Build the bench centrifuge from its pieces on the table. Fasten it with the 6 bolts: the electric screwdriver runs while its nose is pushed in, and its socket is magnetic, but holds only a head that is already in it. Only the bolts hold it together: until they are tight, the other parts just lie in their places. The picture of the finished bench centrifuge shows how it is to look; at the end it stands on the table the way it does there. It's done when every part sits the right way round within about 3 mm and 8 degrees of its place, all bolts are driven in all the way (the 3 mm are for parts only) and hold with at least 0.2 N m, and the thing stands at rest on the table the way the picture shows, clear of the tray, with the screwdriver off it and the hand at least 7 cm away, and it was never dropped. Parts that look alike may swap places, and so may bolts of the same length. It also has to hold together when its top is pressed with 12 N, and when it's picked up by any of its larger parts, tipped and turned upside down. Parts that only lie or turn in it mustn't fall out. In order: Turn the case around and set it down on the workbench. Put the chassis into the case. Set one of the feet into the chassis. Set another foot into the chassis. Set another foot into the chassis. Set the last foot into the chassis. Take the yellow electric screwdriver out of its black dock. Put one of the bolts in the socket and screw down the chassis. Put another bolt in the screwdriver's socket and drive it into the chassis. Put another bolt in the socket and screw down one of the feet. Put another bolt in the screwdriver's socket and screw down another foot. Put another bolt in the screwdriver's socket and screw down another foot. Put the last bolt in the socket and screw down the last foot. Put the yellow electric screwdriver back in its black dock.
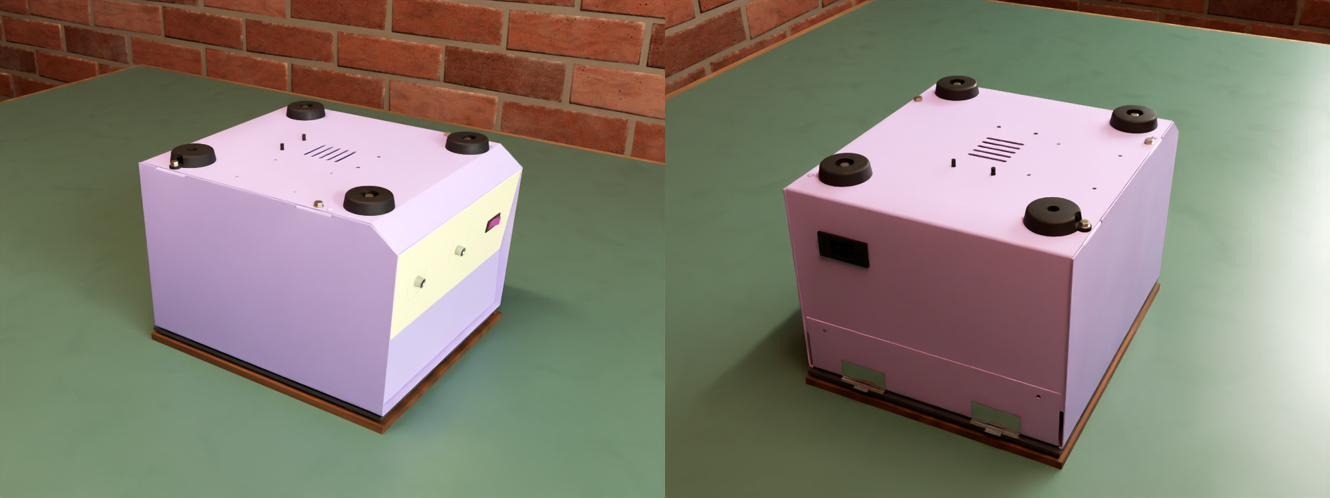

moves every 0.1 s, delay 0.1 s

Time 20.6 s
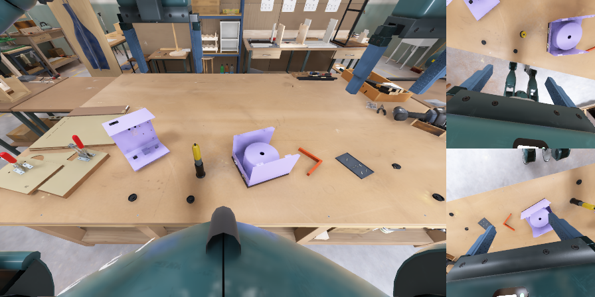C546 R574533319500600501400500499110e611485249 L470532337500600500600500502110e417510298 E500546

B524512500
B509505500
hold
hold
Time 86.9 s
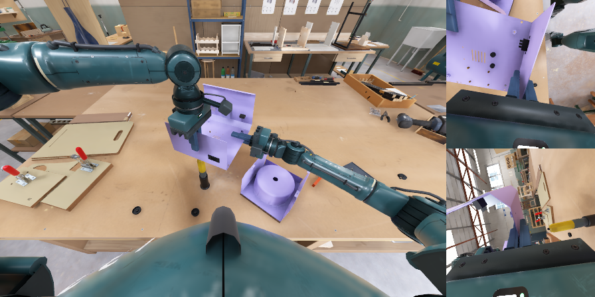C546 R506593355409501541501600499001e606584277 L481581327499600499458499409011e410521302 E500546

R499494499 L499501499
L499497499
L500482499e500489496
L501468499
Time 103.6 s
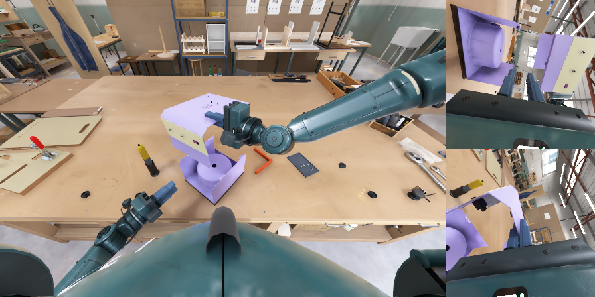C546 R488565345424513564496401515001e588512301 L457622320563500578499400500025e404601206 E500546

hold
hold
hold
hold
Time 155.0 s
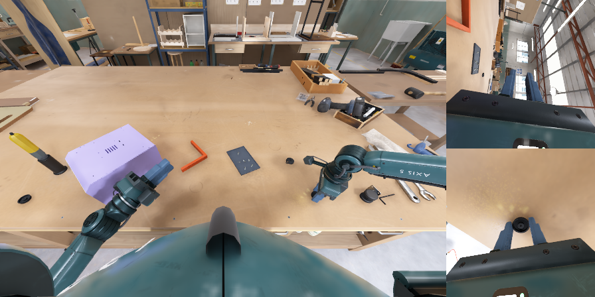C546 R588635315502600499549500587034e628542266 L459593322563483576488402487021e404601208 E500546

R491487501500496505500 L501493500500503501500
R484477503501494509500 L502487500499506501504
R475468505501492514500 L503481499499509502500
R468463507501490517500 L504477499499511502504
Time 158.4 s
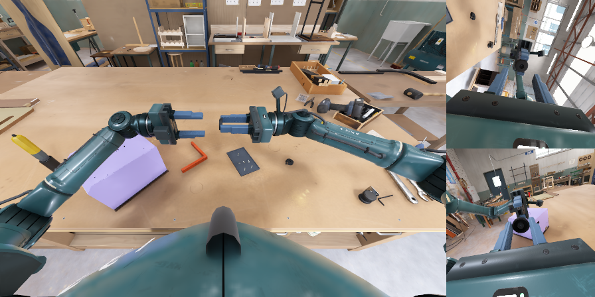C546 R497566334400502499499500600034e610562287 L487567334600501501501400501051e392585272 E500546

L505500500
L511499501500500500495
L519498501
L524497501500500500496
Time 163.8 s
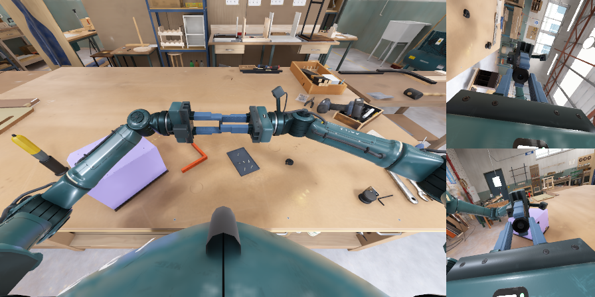C546 R497565334400501499499500600034e610562287 L499566335600501501501400502034e399586278 E500546

R500501500500500500513
L500500500
hold
R502500500 L498501500
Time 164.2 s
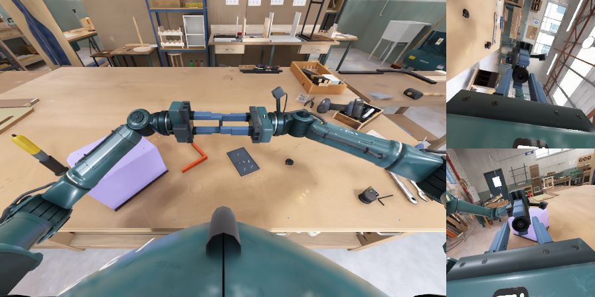C546 R497566334400501499499500600047e610562287 L499565335600501501501400501034e399587278 E500546

R509499500 L491500500
R519501500501500498500 L482501501501500501500
R528506503501500494500 L474502502502502504500
R533514507500500489503 L470503502503503510500
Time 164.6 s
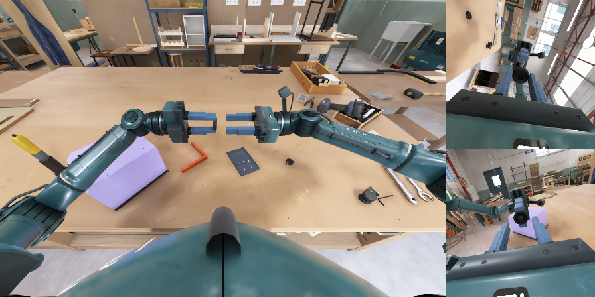C546 R503566334400504499499499600047e613561285 L494566335600502500502400501034e397586277 E500546

R538524513499500481500 L467505504505505518500
R541530516500500476500 L465507504507507523500e482465510
R542532516500500474500 L463508505507508525500
R543533516500500473503 L462508505507507526500
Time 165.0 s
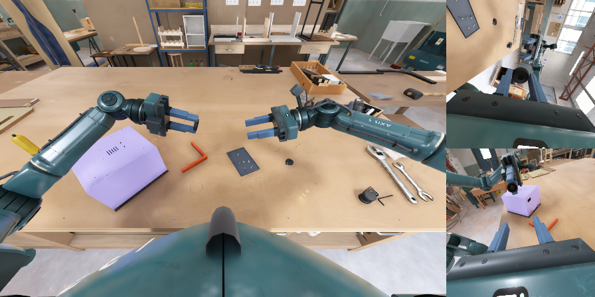C546 R520577340405532499499499600050e618553282 L479568336595529494528405491034e390576278 E500546

R543533516500500473500 L462508505507507526500
R544533516500500473500e497481506 L462509506508507527500
R545534516500500473500 L461509507508508527500
R545534516500500473504 L461510506508508526500
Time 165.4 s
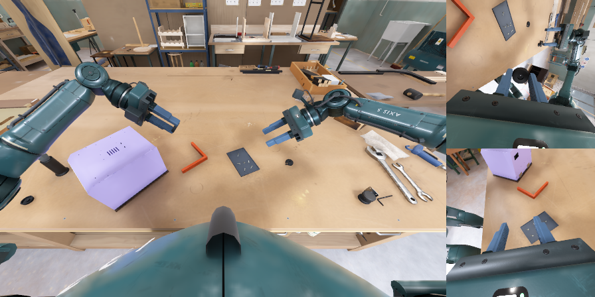C546 R539592347424565499499500600053e618546283 L462573339576564490561424477034e386565282 E500546

R544535516499500473500 L460511506507507526500
R543534516500500473500 L460510506507507526500
R541535515500500473500 L460510505507507526500
R539535514500500473500e485493516 L461512505508507526500
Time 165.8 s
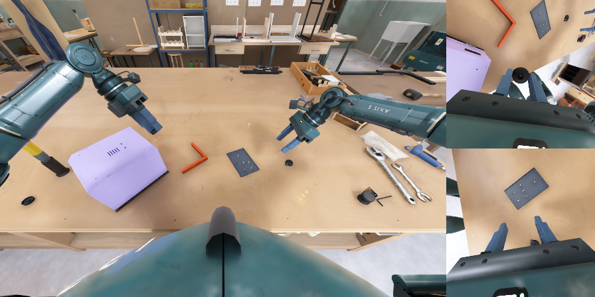C546 R558607354455590499499500600057e615542287 L444578341546588491581454463034e386556285 E500546

R538538513500500473500 L463515506508508527500
R534537512501499475500 L468518505507507525500e496487500
R527534509500499479500e482504515 L477518504506506520500
R517524506500500485500 L484513503504504514500
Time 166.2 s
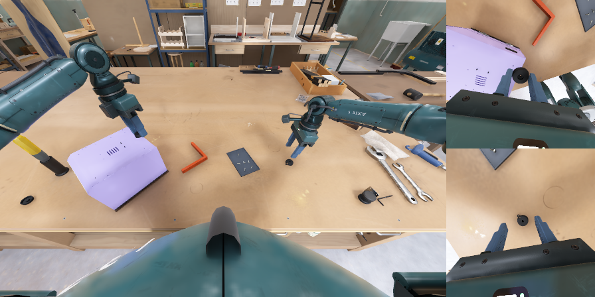C546 R574620359491600499498501600057e608540294 L429583343509600498587491451034e385549285 E500546

R507512504501500492500 L493507502502502507500
hold
L501500500
hold
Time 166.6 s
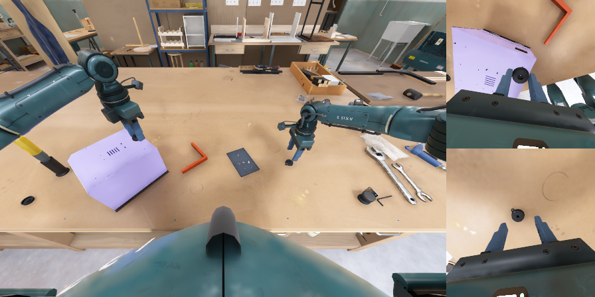C546 R577626361502600500498500600057e604542297 L426587344500600500586500449034e384549285 E500546

hold
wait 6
L500506499
L501513498
L502521498
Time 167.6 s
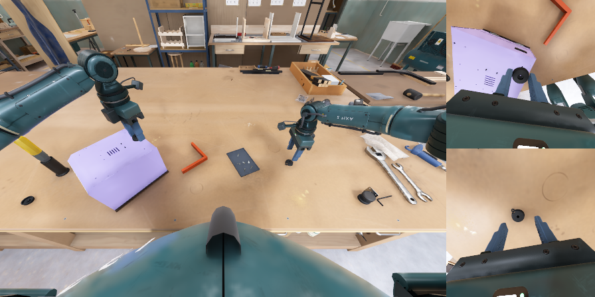C546 R577626361502600500498500600057e604542297 L426587344500600500586500449034e384549285 E500546

L502526498
L502522498
L502514499
L501507499
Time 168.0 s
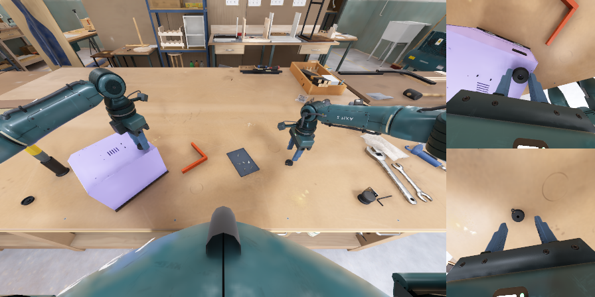C546 R577626361502600500498500600057e604542297 L427597343500600500586500449034e384553283 E500546

L501504499
L500502500
hold
hold
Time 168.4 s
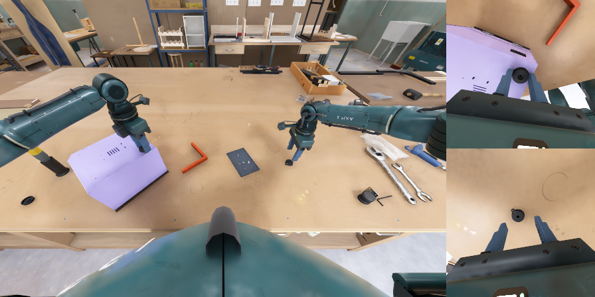C546 R577626361502600500498500600057e604542297 L427599343500600500586500449034e384554283 E500546

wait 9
L499499500
L499498500
L499498500
L499500500
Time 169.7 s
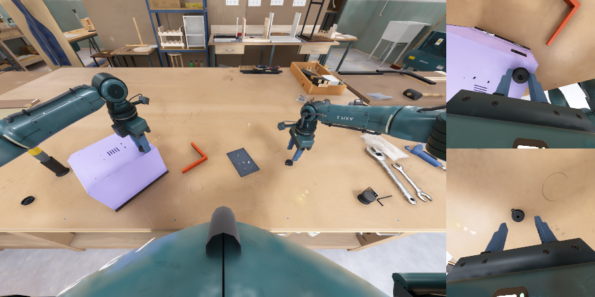C546 R577626361502600500498500600057e604542297 L427598343500600500586500449034e384554283 E500546

L499502500
L500503500
hold
hold
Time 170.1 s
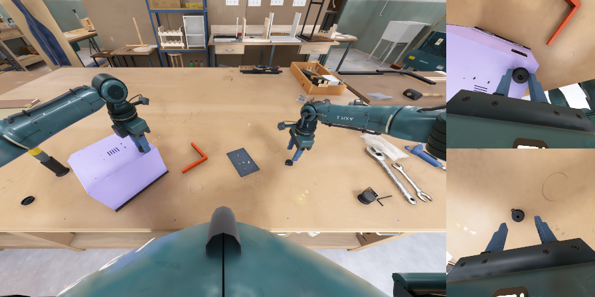C546 R577626361502600500498500600057e604542297 L427599343500600500586500449034e383554283 E500546

hold
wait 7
L500500500500500500514
L500500500500500500510
hold
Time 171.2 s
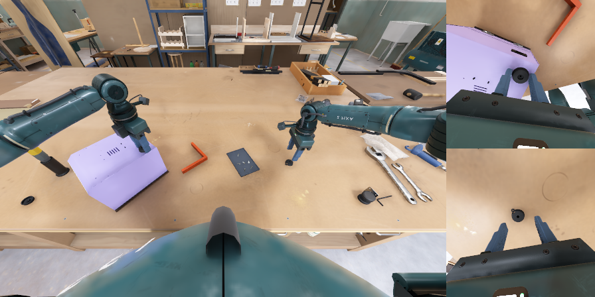C546 R577626361502600500498500600057e604542297 L427599343500600500586500449041e383554283 E500546

hold
L500499500
L500492500
L500484501
L501476501
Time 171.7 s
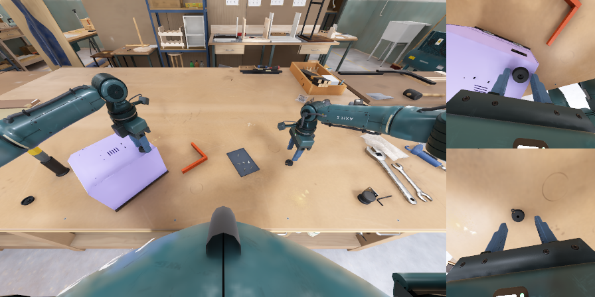C546 R577626361502600500498500600057e604542297 L427598343500600500586500449044e384553283 E500546

L501472500
L501480500
hold
hold
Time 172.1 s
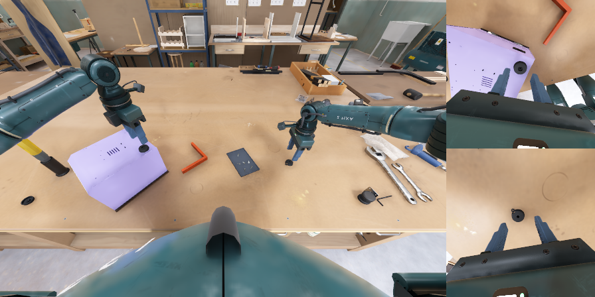C546 R577626361502600500498500600057e604542297 L427588343500600500586500449044e384550284 E500546

hold
hold
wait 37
R500500500500502500500
R501501500500507500500
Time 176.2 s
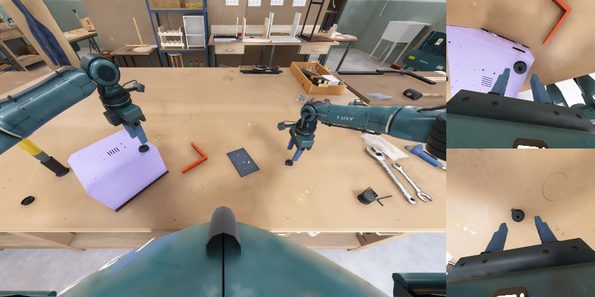C546 R577626361502600500499500600057e604542297 L427588343500600500586500449044e384550284 E500546

R501502500500514500500
R500503500500521500500
R500503500500526500503
R500503499500528500500
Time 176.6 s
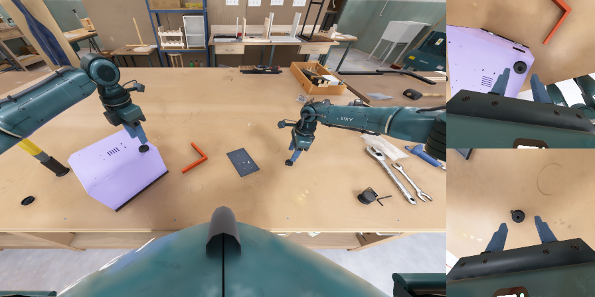C546 R577627360501600499522500597057e604543297 L427588343500600500586500449044e384550284 E500546

R500503499500529500497
R500503499500528500500
R500503499500528500500
R500503499500528500500
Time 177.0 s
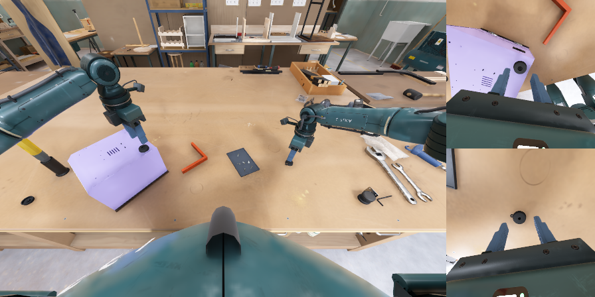C546 R577628359501600499561500580055e604543298 L427588343500600500586500449044e384550284 E500546

R500504500500529500500
R500504500500529500500e497498502
R500503499500528500500
R500503499500528500503
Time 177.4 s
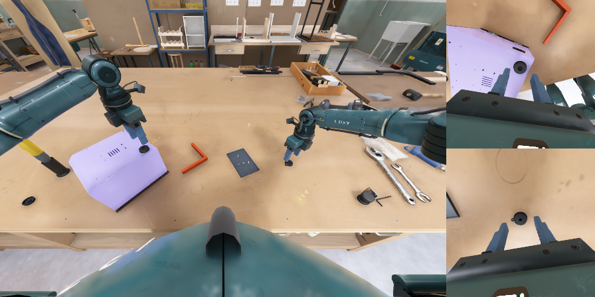C546 R576631359501600498588500547055e603545298 L427590343500600500586500449044e384551284 E500546

R500504499500529500497
R500503500500528500500
R500503499500528500495
R500503499500528500500
